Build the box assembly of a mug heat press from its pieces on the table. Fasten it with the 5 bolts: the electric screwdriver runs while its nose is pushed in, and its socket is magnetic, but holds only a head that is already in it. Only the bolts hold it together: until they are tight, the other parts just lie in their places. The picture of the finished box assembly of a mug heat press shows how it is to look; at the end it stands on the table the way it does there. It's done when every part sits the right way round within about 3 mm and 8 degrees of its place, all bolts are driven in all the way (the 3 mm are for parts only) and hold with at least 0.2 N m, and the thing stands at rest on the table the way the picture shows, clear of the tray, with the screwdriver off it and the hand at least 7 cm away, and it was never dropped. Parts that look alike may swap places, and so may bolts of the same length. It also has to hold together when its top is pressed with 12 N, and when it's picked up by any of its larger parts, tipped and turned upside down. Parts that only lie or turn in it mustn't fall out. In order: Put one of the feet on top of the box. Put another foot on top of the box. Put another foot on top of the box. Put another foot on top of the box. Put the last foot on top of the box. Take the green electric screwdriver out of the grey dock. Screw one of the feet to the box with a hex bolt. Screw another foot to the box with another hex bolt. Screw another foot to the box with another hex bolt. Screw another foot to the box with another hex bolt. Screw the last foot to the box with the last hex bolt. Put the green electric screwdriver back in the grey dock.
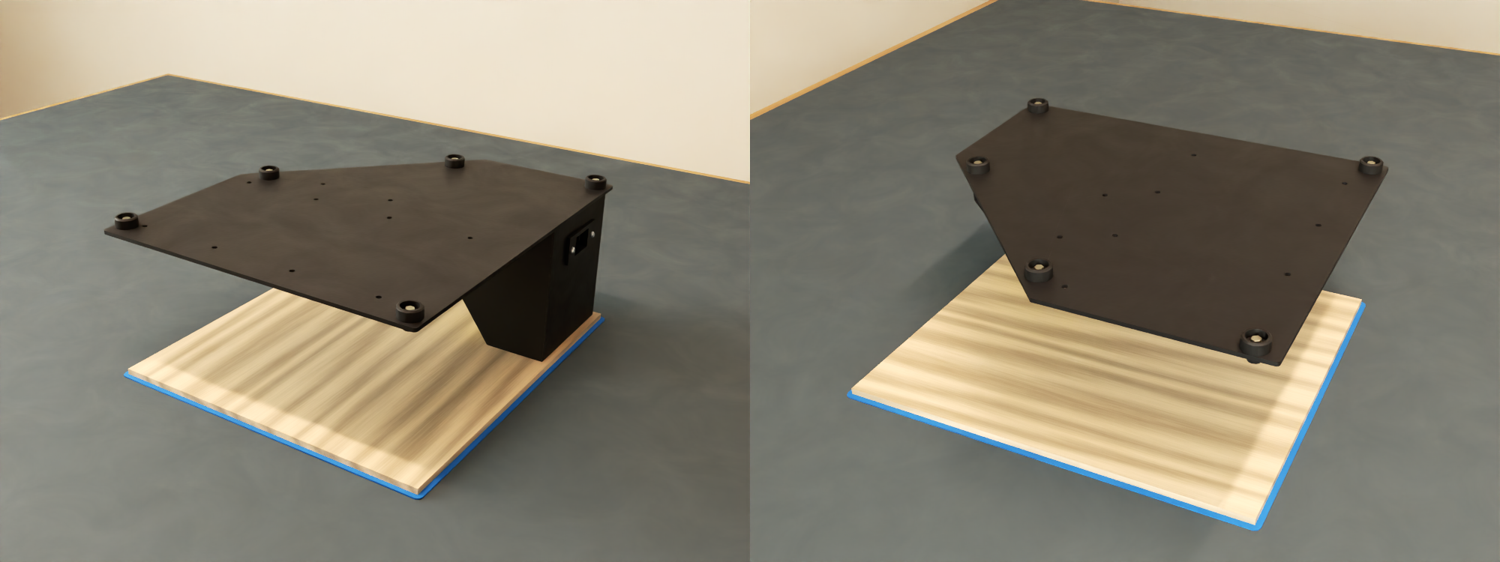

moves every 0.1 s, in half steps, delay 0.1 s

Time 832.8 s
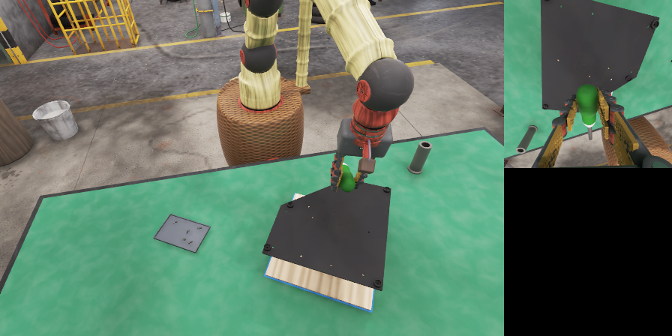C545 R544631369496598518402492520035e516526452

R388502492498526508500
R387504491498526508500
R387504491498526508500
R388506492498526508500
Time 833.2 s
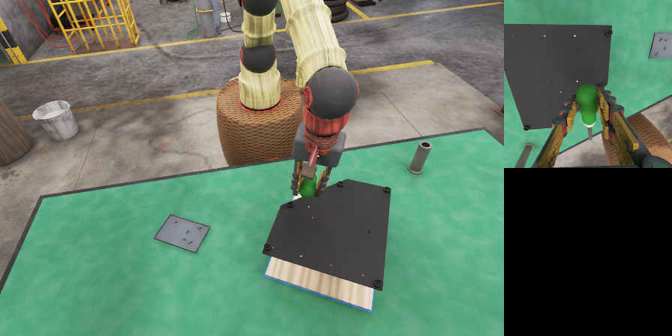C545 R521632367495598518408488538035e508525452

R388506496498526508500
R389508499501526507500
R390510502501526507500
R393514501500528509500
